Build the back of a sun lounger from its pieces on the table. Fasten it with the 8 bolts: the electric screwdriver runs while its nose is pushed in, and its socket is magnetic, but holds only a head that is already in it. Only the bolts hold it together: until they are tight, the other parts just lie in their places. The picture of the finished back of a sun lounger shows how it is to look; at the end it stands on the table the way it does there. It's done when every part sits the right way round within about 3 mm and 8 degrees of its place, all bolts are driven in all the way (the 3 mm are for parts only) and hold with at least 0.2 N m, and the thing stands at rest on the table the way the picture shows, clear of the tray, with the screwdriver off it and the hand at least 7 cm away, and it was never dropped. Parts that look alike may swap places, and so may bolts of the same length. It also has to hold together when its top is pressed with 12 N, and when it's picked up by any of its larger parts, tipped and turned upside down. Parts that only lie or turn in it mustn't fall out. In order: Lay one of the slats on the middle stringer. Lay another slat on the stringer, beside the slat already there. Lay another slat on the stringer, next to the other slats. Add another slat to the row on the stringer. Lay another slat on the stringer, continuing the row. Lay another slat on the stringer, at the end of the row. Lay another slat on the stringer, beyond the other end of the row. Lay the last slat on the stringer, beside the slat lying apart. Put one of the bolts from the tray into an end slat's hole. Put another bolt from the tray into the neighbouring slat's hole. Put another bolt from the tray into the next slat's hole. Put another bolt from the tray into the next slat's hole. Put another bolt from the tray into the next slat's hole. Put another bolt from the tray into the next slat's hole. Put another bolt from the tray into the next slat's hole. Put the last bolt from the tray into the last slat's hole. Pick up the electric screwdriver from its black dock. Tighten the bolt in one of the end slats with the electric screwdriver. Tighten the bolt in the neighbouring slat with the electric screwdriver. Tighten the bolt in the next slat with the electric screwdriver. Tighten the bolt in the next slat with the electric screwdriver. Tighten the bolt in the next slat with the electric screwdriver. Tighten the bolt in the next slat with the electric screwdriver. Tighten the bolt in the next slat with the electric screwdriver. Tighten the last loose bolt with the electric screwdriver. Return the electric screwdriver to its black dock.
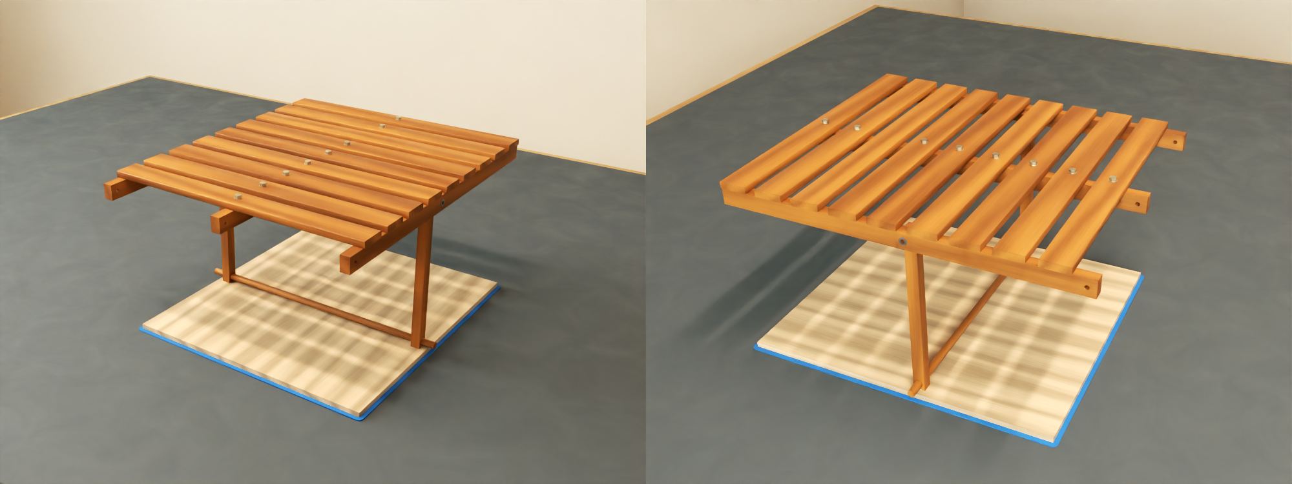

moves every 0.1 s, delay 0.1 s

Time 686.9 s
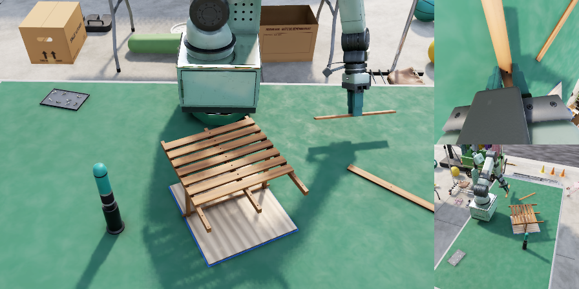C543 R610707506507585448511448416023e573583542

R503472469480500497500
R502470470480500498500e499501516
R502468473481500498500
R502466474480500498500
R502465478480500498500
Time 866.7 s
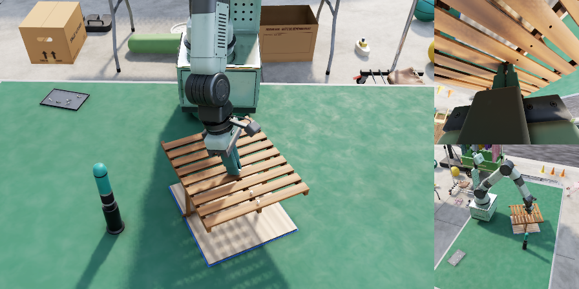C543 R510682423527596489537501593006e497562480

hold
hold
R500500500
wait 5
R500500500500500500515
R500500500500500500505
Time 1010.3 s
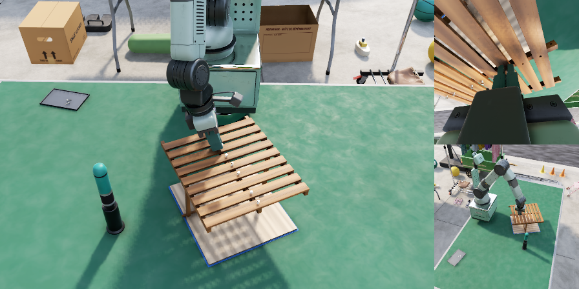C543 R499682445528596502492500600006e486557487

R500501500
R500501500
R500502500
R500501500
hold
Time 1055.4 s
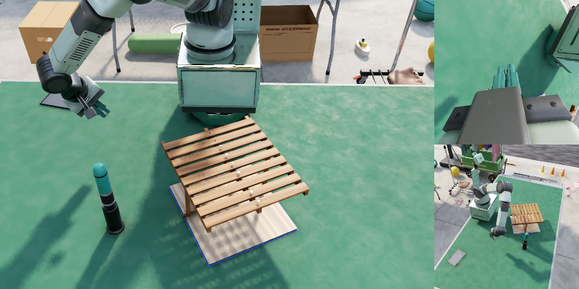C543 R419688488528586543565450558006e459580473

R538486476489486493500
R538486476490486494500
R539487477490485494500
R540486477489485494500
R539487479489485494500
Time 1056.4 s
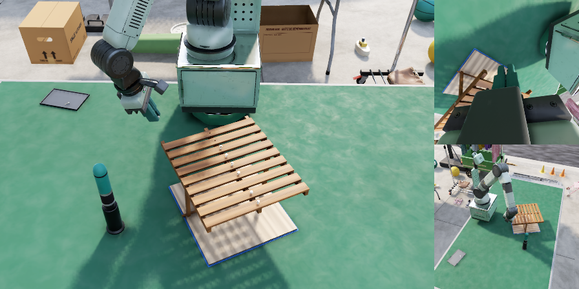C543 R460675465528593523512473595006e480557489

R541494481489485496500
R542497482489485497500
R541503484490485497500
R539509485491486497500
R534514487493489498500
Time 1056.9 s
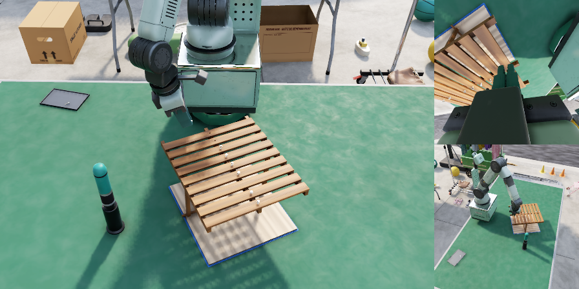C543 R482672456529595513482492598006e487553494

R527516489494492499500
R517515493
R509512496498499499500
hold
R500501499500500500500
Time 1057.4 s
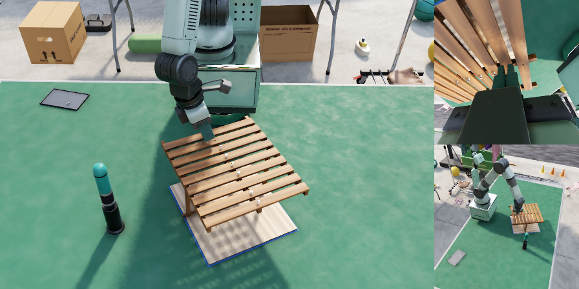C543 R494680451530595509470501596006e489556489

R500500500
hold
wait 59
R501500501
R502501502500500499500
R504502502500500498500
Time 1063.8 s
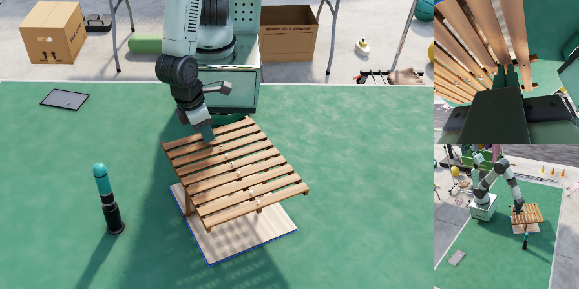C543 R494680451529595509470500596006e489556489

R504503502501500498500
R503503502
R502503501
R501502501
R500502501
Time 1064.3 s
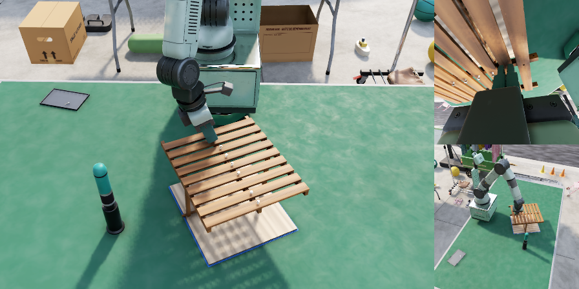C543 R496682452531594510470500596006e489557488

hold
R499501500
R499501499
R500502500
hold
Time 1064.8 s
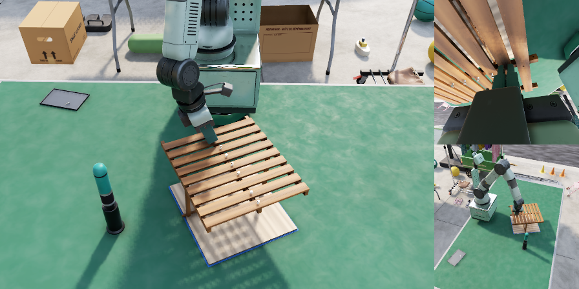C543 R496682452532594510470500596006e488557487

hold
hold
hold
hold
hold
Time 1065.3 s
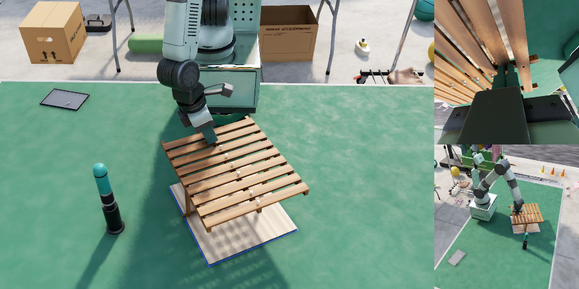C543 R496683452531594510470500596006e488557487

hold
hold
hold
hold
R500501500500500499514
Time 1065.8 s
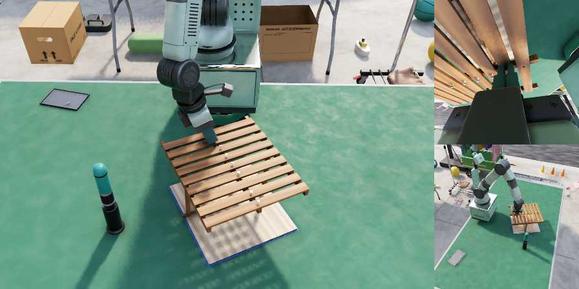C543 R496683452531594510470500596006e488557487

R500501500500500499505
R500500500500500500500
hold
hold
hold
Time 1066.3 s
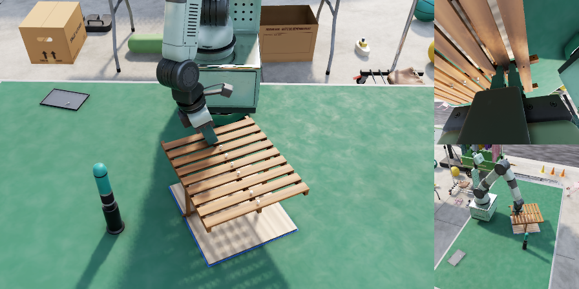C543 R496683452532594510470500596011e488557487

hold
hold
hold
hold
hold
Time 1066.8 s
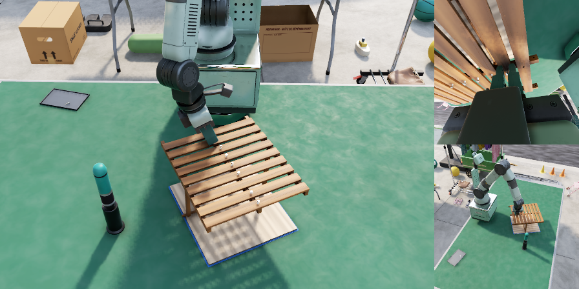C543 R496683452532594510470500596011e488557487

hold
hold
hold
hold
hold
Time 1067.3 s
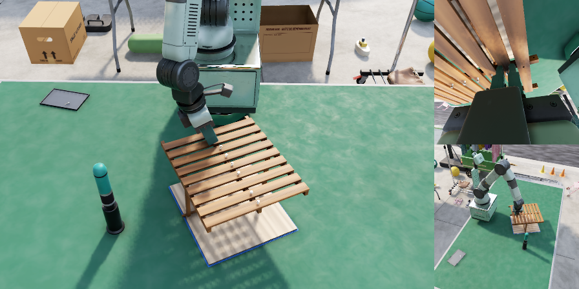C543 R496683452532594510470500596011e488557487

hold
hold
hold
hold
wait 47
R500497500
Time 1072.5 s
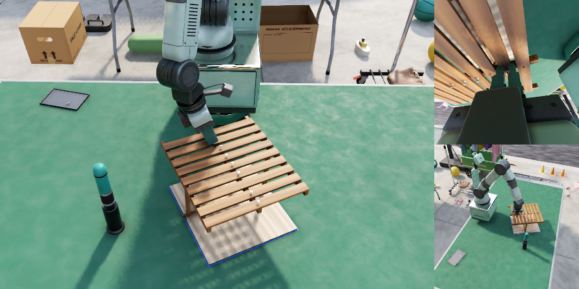C543 R496683452532594510470500596011e488557487

R498494500
R492489501
R484486501499500502500
R473484502499499504500
R463484504499499505500
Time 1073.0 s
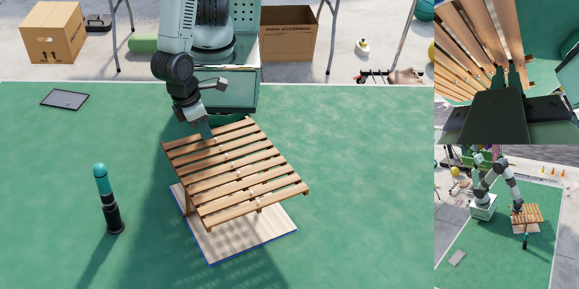C543 R490677453529595509470500595011e487554492

R454489505498499507500
R450494505497498509500
R449498507497498510500
R449500508497498511500
R449502511496498511500
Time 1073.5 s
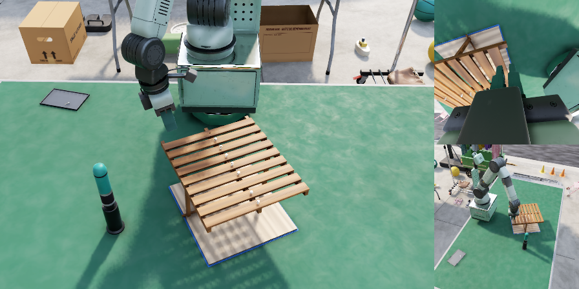C543 R464674456514599505467500594011e483552496

R449504514496499511500
R450506517496499511500
R451508519497498511500
R451509520497498511500
R451510522496498511500
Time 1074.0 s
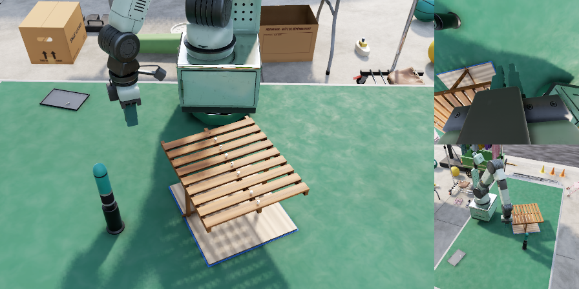C543 R440676463497600499464500593011e478552498

R452509524496498511500
R455509527496499511500
R456510529496499511500
R458512531496498511500
R460513532496498511500
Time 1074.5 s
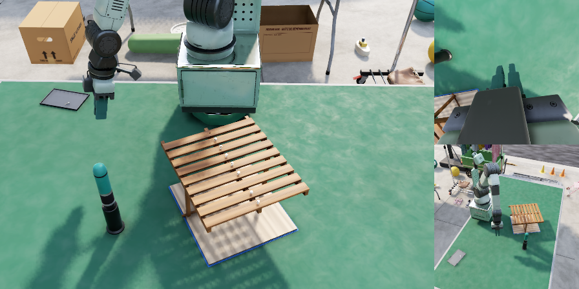C543 R414682478476597490461500592011e462554503

R460514535495499511500
R463514536495498510500
R466514538496498510500
R467515539496498510500
R468516540495499511500
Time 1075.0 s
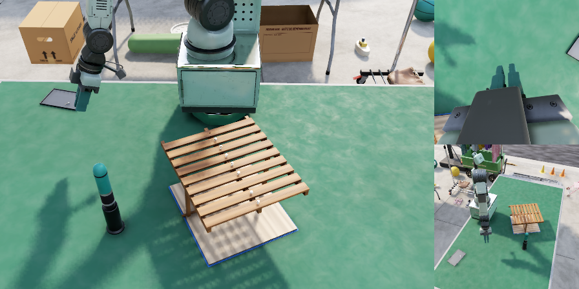C543 R396689496461590482458500591011e445558516

R471516540495499510500
R472517542495498510500
R471518543495498510500
R471519546495499511500
R474520543495499510500
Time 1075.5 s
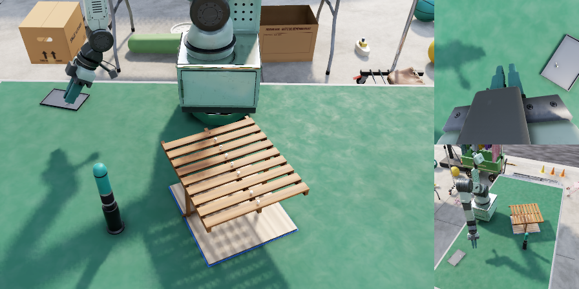C543 R380698517446580473456500590011e426570537

R477522543495498510500
R478523543495498510500
R481523542496499509500
R485521536497499506500
R490518528498499504500
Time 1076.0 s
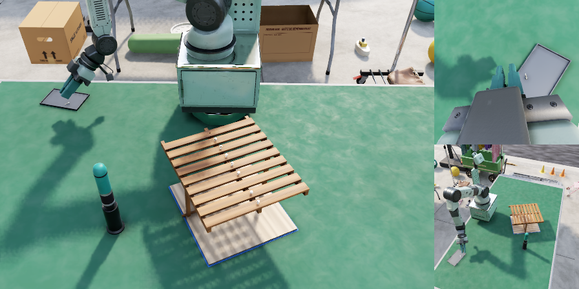C543 R369710539434567465453500588011e416588561

R492513521499500503500
R494509514
R497504506
hold
R500500500
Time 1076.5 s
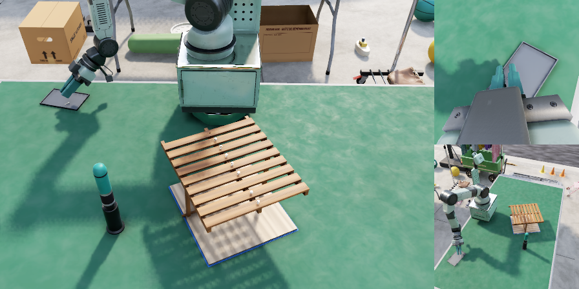C543 R365715547432564464453500588011e414596570

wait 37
R500502500
R499504499
R499507500
R500511501
R500512501e497513506
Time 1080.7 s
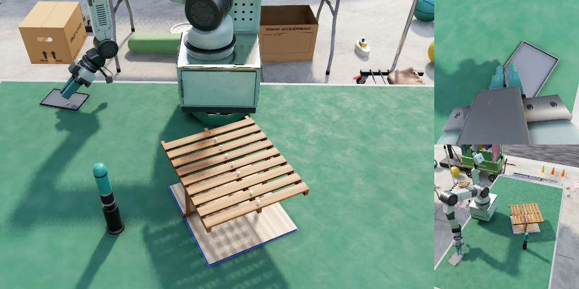C543 R365716547432564464453500588011e413598569

R499511500
R499509499
R499507499
R500505499
R500503499
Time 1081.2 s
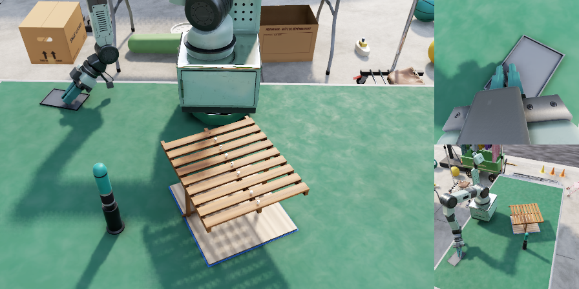C543 R365722547432564464453500588011e412603571

hold
R500500500
R500500500500500500489
hold
hold
hold
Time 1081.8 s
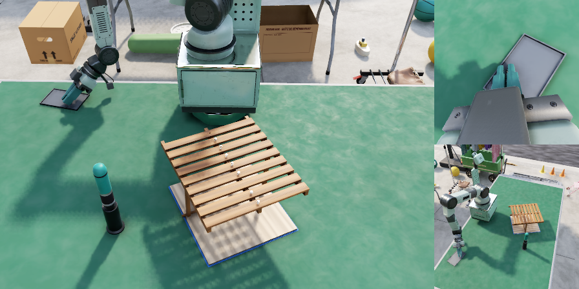C543 R365722547432564464453500588006e412604571

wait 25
R500497500
R501494498
R504489494500500499500
R509485487501500497500
R515480480503501494500
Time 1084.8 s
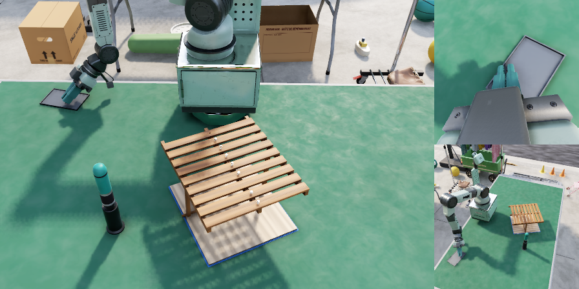C543 R366720546432565464453500588006e412601570

R520477472504501492500
R524478466506501489500
R526481462507502486500
R529482460508502484500
R531482460508502483500
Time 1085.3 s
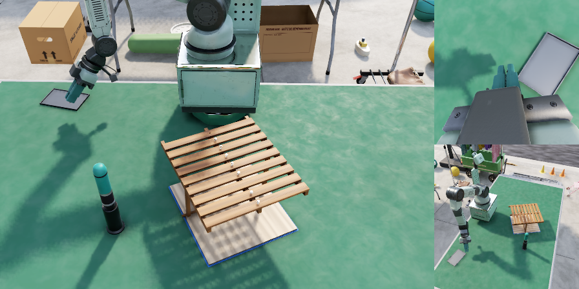C543 R378708529446579473456500590006e419579546

R532481461508502483500
R533482462508502483500
R535483463508502483500
R537483465507502483500
R537484466507502483500
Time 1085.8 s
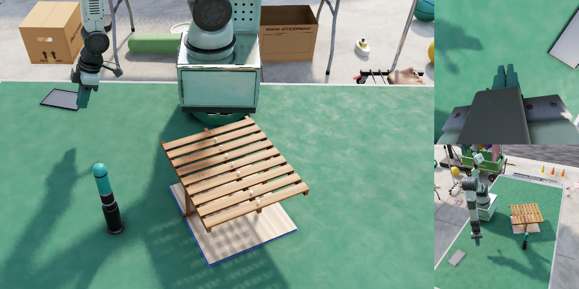C543 R396699509472595487459500591006e435563522

R537485467507502482500
R538483468507502482500
R539481470507502483500
R541482470507503483500
R542485471507503483500
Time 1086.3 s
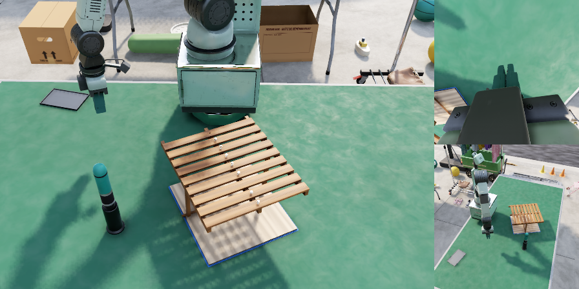C543 R415691494499600499462500592006e446559512

R543486473506502484500
R542486475505502486500
R542485475503502489500
R543484476502502492500
R546483478501502496500
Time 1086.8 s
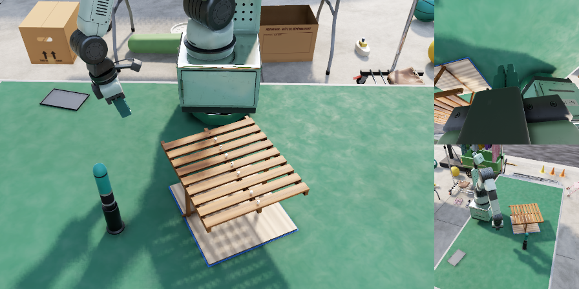C543 R439682479526596509467500594006e456556505

R548483480501502498500
R549484481501502499500
R550486482500502499500
R551487482500502499500
R548491483500503499500
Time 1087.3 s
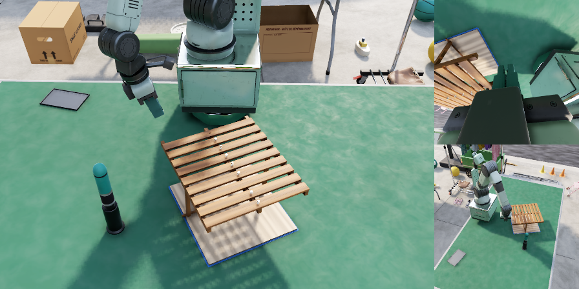C543 R462674469529595509470500595006e467551505

R546499483
R542508485499502500500
R535515487
R528517489500501500500e500509482
R517516492
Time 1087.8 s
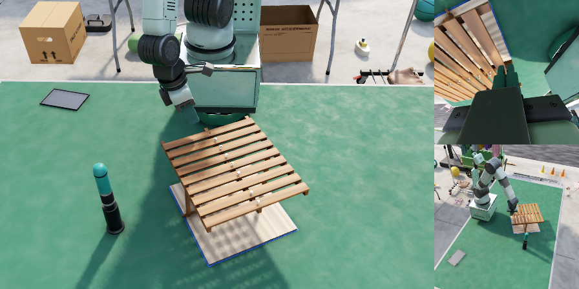C543 R485675461529595508473500596006e476551500

R509512496
R504506498
R501502500
hold
hold
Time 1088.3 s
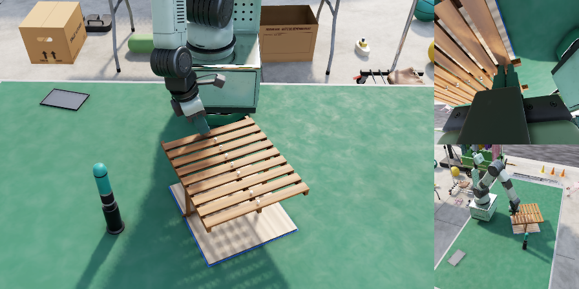C543 R491680459530595508473500596006e475554495

hold
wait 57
R501500500
R502500500500500501500
R503501501499500502500
R504502501499500503500
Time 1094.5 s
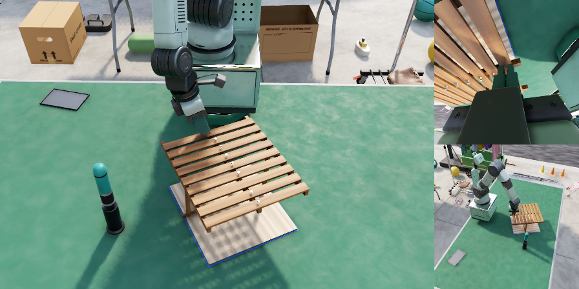C543 R491681459528596508474500596006e476554495

R504503501499500503500
R503503501
R502503501500500501500
R501503500500500501500
R500502500
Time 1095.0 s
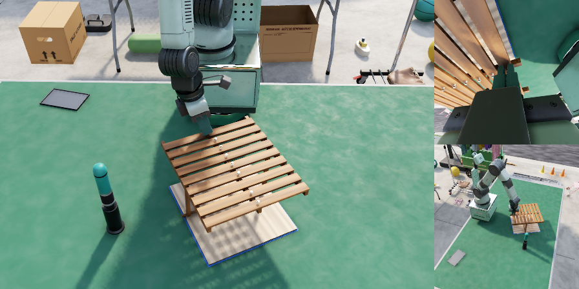C543 R493682460525597507473500596006e478554495

R500501501
R500502501
hold
R500502500
hold
